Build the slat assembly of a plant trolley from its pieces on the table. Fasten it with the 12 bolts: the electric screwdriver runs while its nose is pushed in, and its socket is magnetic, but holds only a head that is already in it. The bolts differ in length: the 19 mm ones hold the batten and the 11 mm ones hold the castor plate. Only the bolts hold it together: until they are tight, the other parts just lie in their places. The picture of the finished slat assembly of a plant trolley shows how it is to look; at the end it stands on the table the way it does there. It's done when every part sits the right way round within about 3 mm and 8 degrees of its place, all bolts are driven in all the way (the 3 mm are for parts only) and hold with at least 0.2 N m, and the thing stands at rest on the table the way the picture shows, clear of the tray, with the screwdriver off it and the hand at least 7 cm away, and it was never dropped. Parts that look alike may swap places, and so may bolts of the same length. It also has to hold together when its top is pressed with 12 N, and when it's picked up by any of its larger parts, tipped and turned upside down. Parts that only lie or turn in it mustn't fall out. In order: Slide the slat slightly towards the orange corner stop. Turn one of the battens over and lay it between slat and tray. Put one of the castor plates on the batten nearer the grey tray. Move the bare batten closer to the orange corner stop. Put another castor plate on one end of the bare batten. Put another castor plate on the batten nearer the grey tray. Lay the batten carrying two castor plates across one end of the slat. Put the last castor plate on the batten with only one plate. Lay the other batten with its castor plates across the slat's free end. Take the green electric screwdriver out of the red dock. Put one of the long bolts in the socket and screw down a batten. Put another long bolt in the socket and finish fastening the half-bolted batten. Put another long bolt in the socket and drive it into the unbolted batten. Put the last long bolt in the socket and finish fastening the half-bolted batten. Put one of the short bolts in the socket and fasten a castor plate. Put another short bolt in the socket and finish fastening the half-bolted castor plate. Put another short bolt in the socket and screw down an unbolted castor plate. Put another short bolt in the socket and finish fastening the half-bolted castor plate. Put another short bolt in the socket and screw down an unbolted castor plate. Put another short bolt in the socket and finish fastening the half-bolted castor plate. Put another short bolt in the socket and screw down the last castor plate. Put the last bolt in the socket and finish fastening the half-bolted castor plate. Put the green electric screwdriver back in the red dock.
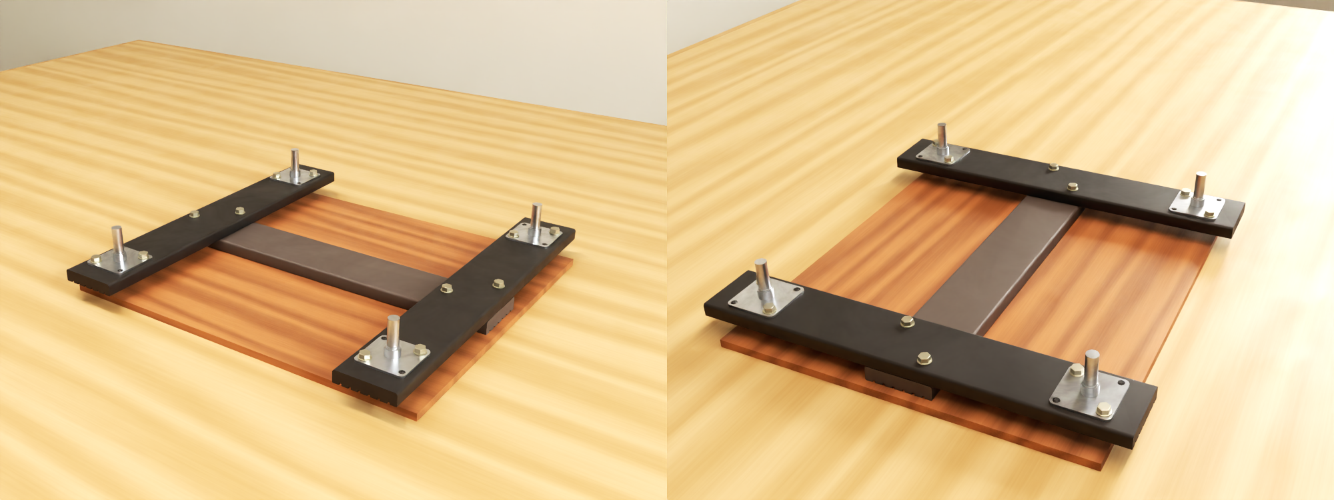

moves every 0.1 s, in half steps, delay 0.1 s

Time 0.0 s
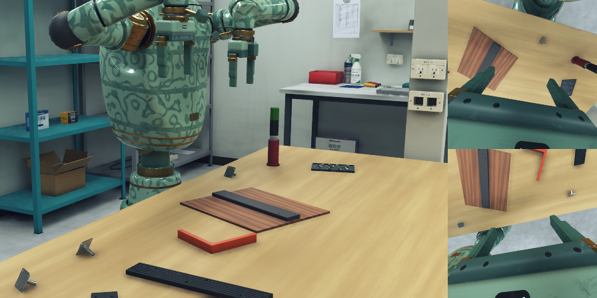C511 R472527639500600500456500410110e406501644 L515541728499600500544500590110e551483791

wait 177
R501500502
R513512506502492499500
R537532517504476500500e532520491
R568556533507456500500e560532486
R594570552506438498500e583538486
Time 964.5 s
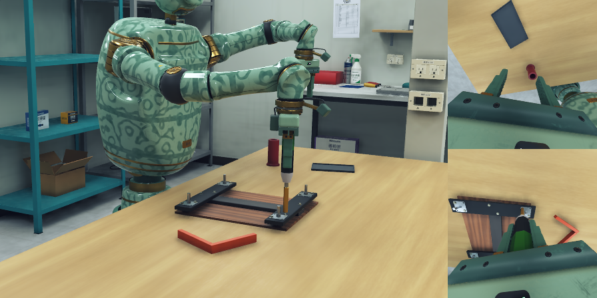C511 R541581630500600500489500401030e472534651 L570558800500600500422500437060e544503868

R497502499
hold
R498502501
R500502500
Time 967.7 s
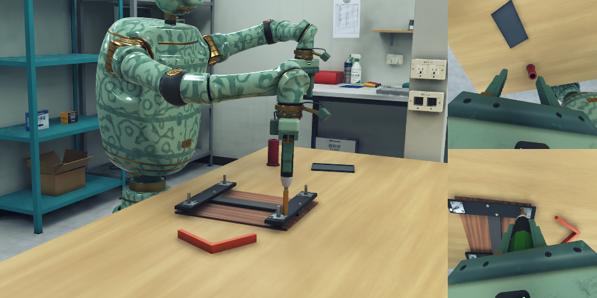C511 R541583630499600500490500401030e472536652 L570558800500600500422500437060e544503868

hold
R500510500
hold
hold
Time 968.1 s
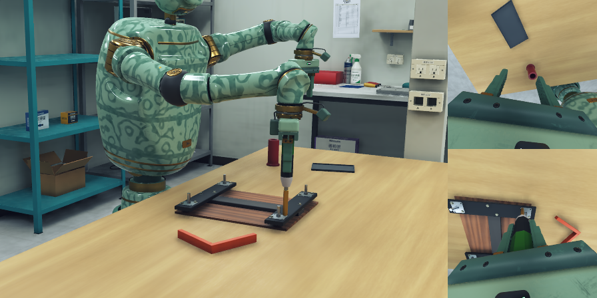C511 R541584630499600500490500401030e472536652 L570558800500600500422500437060e544503868

hold
hold
hold
hold
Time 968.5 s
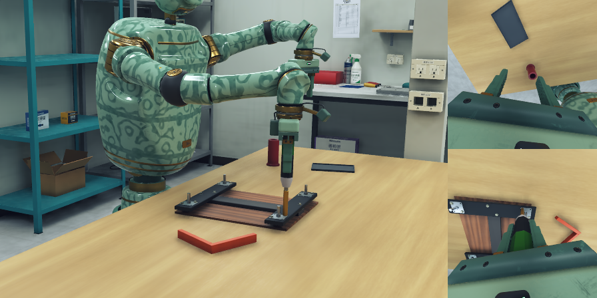C511 R541584630499600500490500401030e472536652 L570558800500600500422500437060e544503868

R498510501
hold
hold
R500508500
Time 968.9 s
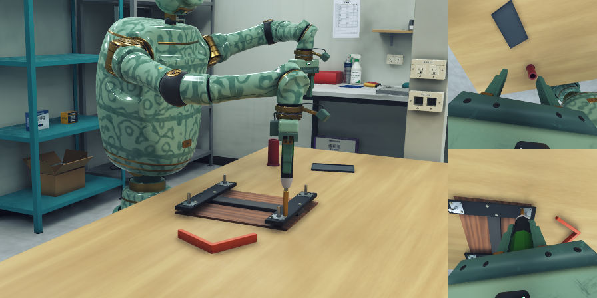C511 R541584630500600499490499401030e472536652 L570558800500600499422500437060e544503868

hold
hold
R500510500
hold
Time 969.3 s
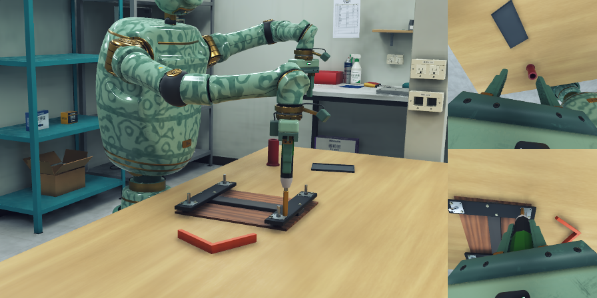C511 R541584630500600500490500401030e472536652 L570558800500600499422500437060e544503868

hold
hold
hold
hold
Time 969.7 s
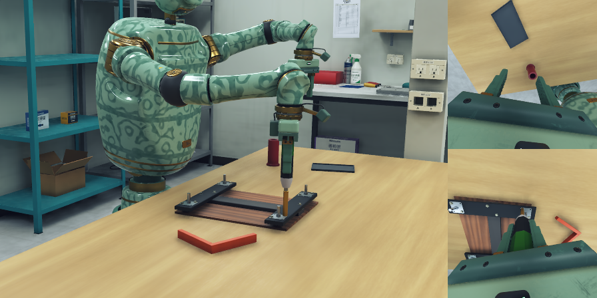C511 R541584630500600500490500401030e472536652 L570558800500600499422500437060e544503868

Re504524510
hold
hold
R497504499
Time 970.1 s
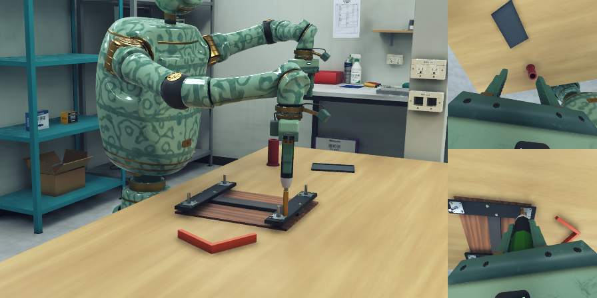C511 R541584630499600500490500401030e473538653 L570558800500600499422500437060e544503868

R497498499
R497490499
R498486501
R498488501
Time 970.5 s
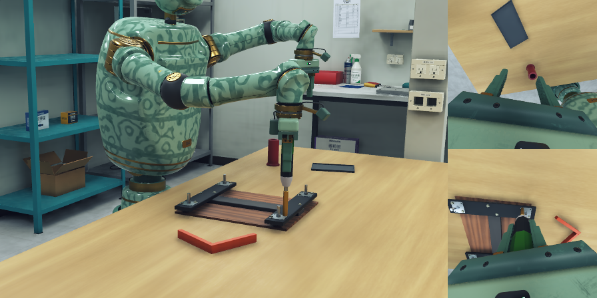C511 R541583630500600500490500401030e473538653 L570558800500600500422500437060e544503868

hold
hold
hold
hold
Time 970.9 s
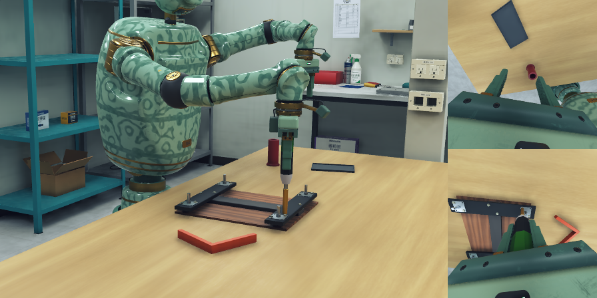C511 R541582630500600500490500401030e472538652 L570558800500600500422500437060e544503868

hold
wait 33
R498494501
R498488501
R500476500
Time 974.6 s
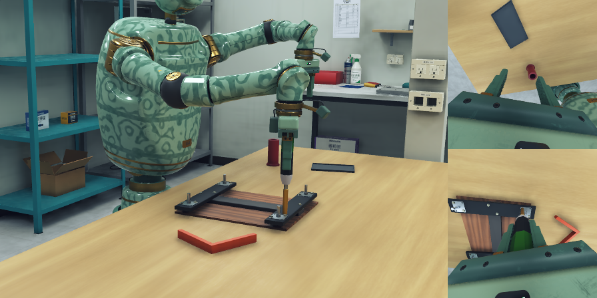C511 R541582630500600500490500401030e472538652 L570558800500600500422500437060e544503868

R500458500
R498444504
R497438514500498500500
R496440528500494500500
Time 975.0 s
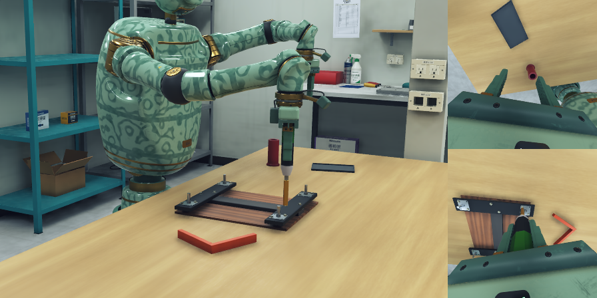C511 R541576630500600500490500401030e473534652 L570558800500600500422500437060e544503868

R494454551500490500500
R491470572501484502500
R489484592501480502500
R488490605501476502500
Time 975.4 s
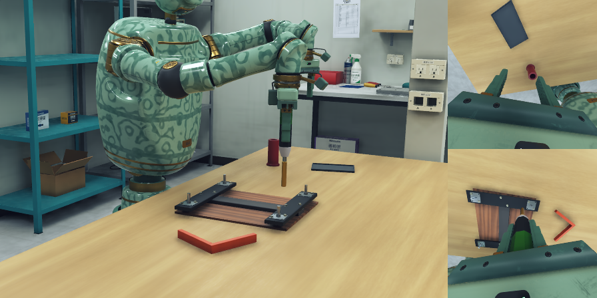C511 R540566639500600499496499400029e471531650 L570558800500600500422500437060e544503868

R489494611501476502500
R488494609503476501500
R485492608503476501500
R484490609503474501500e514498508
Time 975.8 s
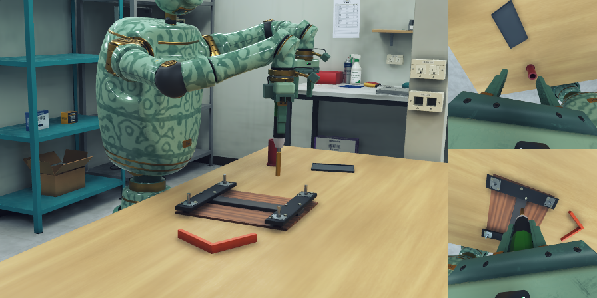C511 R538564661500600499513499401030e469530649 L570558800500600500422500437060e544503868

R485492608501474502500
R487496607501476502500
R487494607500476500500
R487494610502476499500
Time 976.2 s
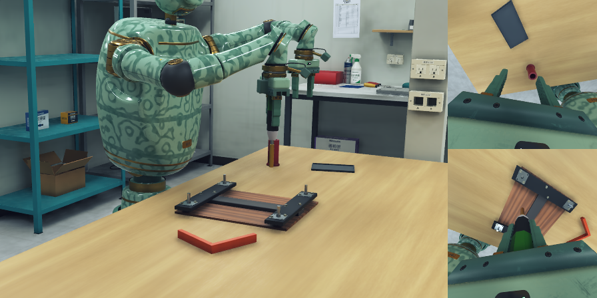C511 R535563683499600499530499405030e473529651 L570558800500600500422500437060e544503868

R487496610502476499500e543500534
R487496610501476502500
R488494609501476502500
R487492607502476499500
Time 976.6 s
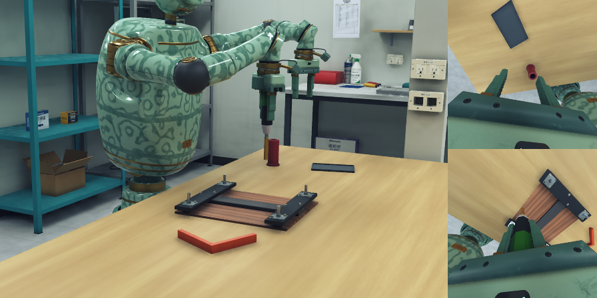C511 R533563705499600499546499411030e482528658 L570558800500600500422500437060e544504868

R485492608502474499500e548498555
R487492607500474500500
R488494605500476500500
R488494605502476499500e544498569
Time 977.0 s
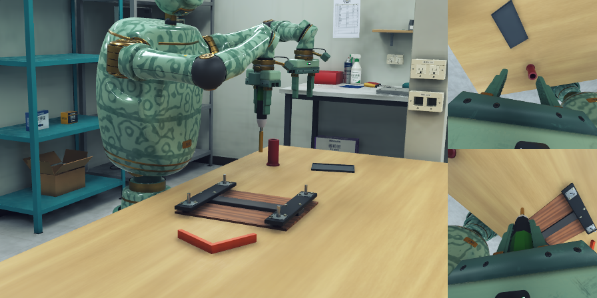C511 R530562727499600499561500421030e492526669 L570558800500600500422500437060e544504868

R486494606503476501500
R485494604501476502500
R485496597500478500500e532498577
R488496583502482499500
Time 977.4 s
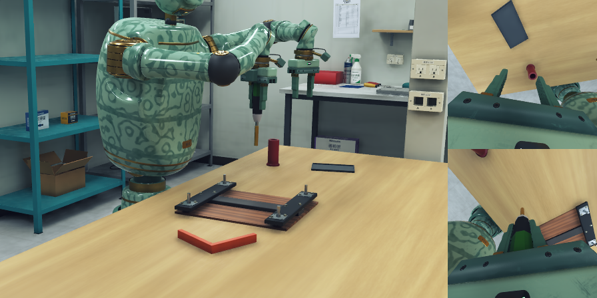C511 R528561749499600499574500433030e501525685 L570558800500600500422500437060e544504868

R492496559502488499500
R496496535502494499500
R498496515
R499496503500498500500
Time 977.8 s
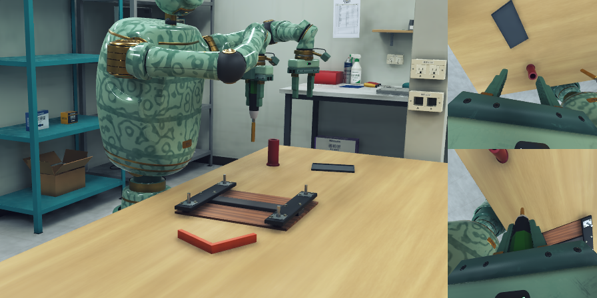C511 R526561762499600499580500440030e505525696 L570558800500600500422500437060e544504868

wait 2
R498498501
hold
B500501500
B500506500
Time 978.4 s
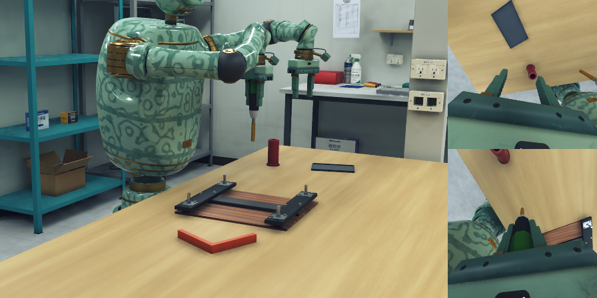C511 R526561763499600499581500441030e505525696 L570558800500600500422500437060e544504868

B500516500
B500527500
B500536500
B500543501
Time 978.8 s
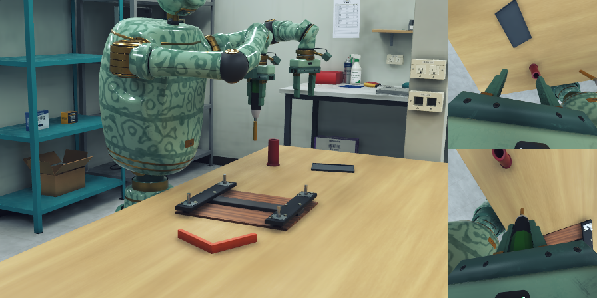C511 R529561768499600500581500441030e508525702 L572558805500600500422500437060e547504873

B500548501
B500550500
B500550500
B500548500
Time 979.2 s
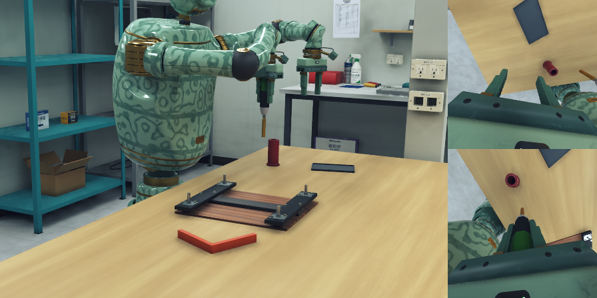C511 R537561785499600499581500441030e516525719 L581558823500600500422500437060e555504891

B501542500
B501533500
B500523501
B500512500
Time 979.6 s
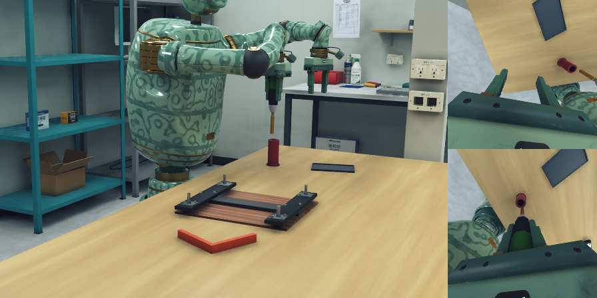C511 R545561801499600499581500441030e524525734 L589558839500600499422499437060e563504906

hold
hold
hold
hold
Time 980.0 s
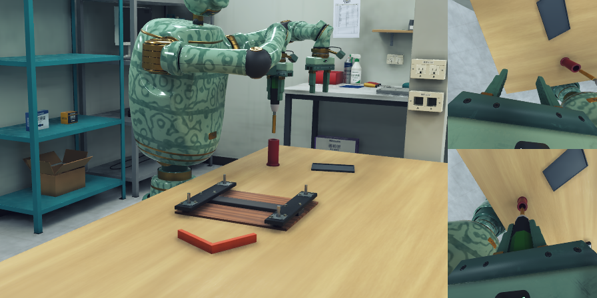C511 R546561803499600499581500441030e525525737 L590558841500600500422500437060e564504909

hold
hold
hold
hold
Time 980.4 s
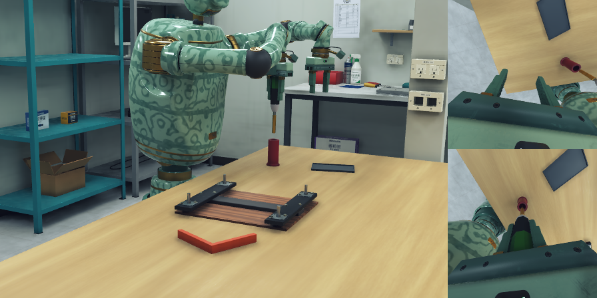C511 R546561804499600499581500441030e525525737 L590558841500600500422500437060e564504909

hold
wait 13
R498500501
R498504501
R500514500
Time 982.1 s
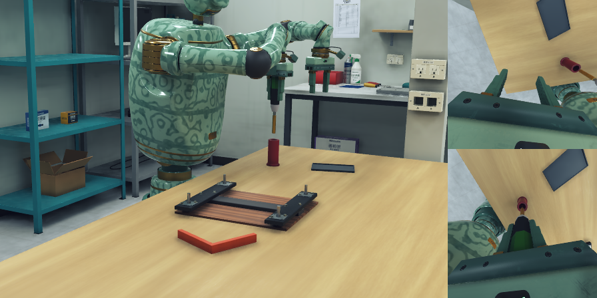C511 R546561803499600499581500441030e525525737 L590558841500600500422500437060e564504909

R500526500
R499536503
R499542503502500499500
R498546501e494550502
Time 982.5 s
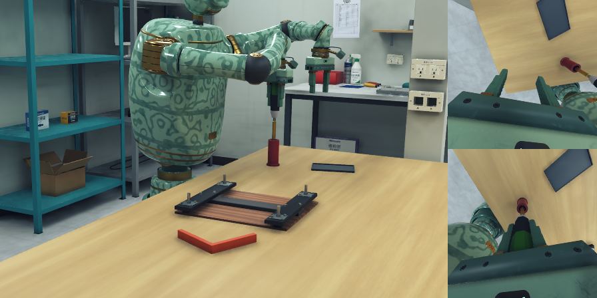C511 R547568804499600499581500441030e525529737 L590558841500600500422500437060e564504909

R497546499
R497544499
R497542499
R499536498
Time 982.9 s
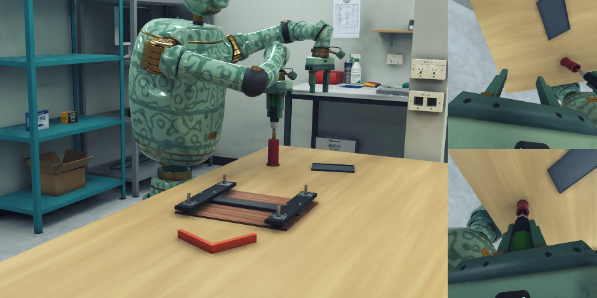C511 R546578804499600500581500441030e524539737 L590558841500600500422500437060e564504909

R499528498
R500524500
R500520500e493524504
R497516499
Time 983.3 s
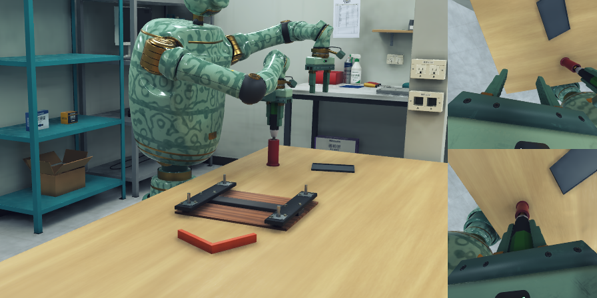C511 R547584804500600500581500441030e522545737 L590558841500600500422500437060e564504909

R497510499
R497506499
hold
hold
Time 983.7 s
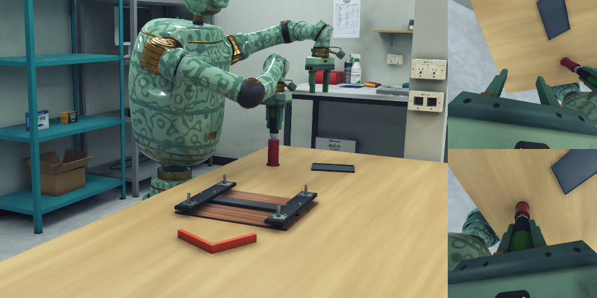C511 R546587803500600500581500441030e521548738 L590558841500600500422500437060e564504909

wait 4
R500498500
R500502500
R498506501
R497508499
R497506499
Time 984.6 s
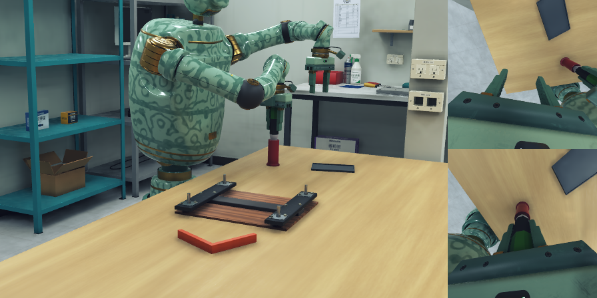C511 R546588804500600500581500441030e521549738 L590558841500600500422500437060e564504909

R500506500
R498496501
hold
hold
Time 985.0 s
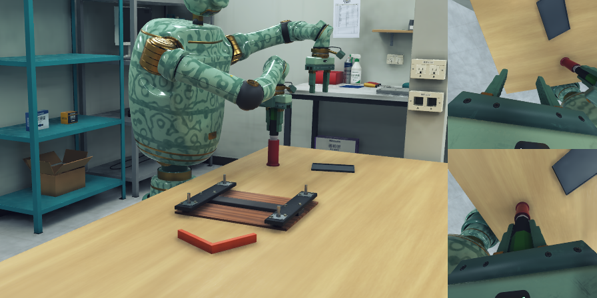C511 R546589804500600500581500441030e520550738 L590558841500600500422500437060e564504909

hold
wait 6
R499500498500500500530
hold
hold
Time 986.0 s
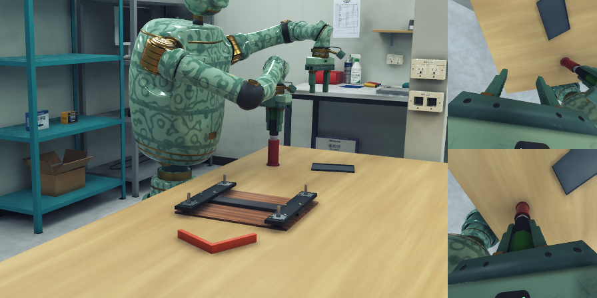C511 R546589804500600500581500441044e520549738 L590558841500600500422500437060e564504909

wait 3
R498498501
R498496501
R498492501
R498478501
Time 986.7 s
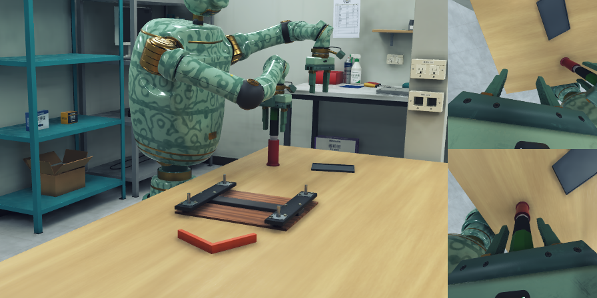C511 R546588803500600500581500441060e520549738 L590558841500600500422500437060e564504909

R498462501
R498440501
R498424501e515436498
R498412501
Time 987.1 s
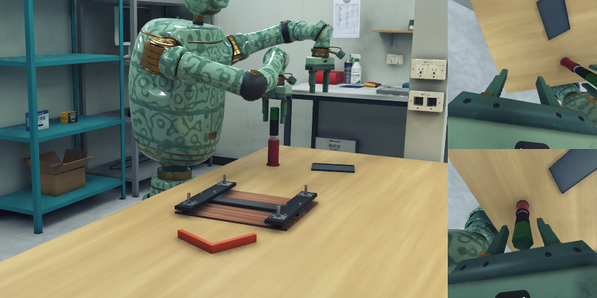C511 R546579804500600500581500441060e523542737 L590558841500600500422500437060e564504909

R498412501
R500420500e508430502
R500432500
R500450500
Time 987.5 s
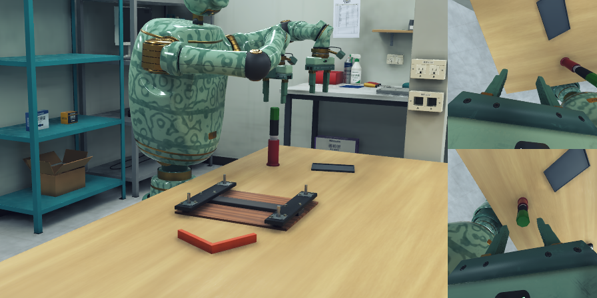C511 R546562804500600500581500441060e525527737 L590558841500600500422500437060e564503909

R500468500
R500484500
hold
R498500501
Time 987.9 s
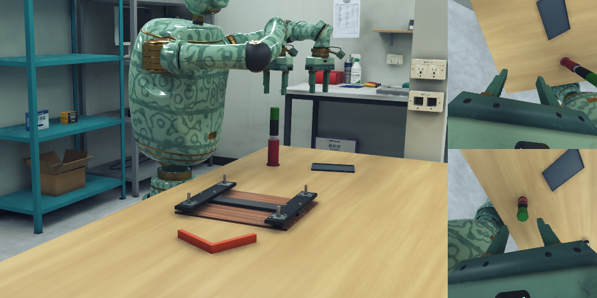C511 R546556804500600500581500441060e525520737 L590558841500600500422500437060e564503909

hold
hold
hold
hold
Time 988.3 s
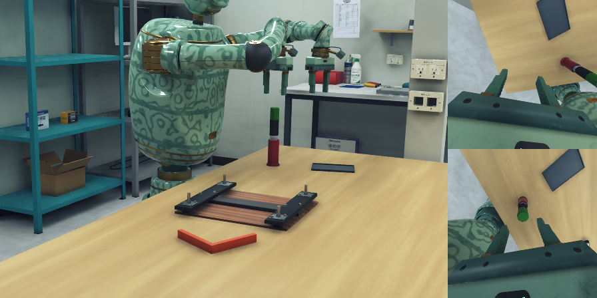C511 R546556804500600500581500441060e525520737 L590558841500600500422500437060e564503909

hold
hold
hold
hold
